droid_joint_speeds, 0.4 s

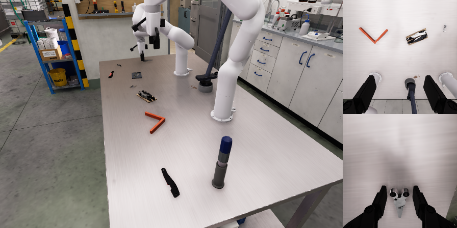R joints 10 54 -74 123 65 60 84, 306 -734 36, 0 0 -100, -10 -100 0, 52. L joints 48 -16 -10 109 -3 86 -141, 379 97 373, 0 0 -100, 0 -100 0, 89. Camera 621 1123 645, -26 -79 -56, -95 31 0

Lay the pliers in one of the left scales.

[-0.02, 0.02, 0.05, 0.00, 0.04, -0.03, -0.01, 0.42, 0.00, 0.00, 0.00, 0.00, 0.00, 0.00, 0.00, 0.00]
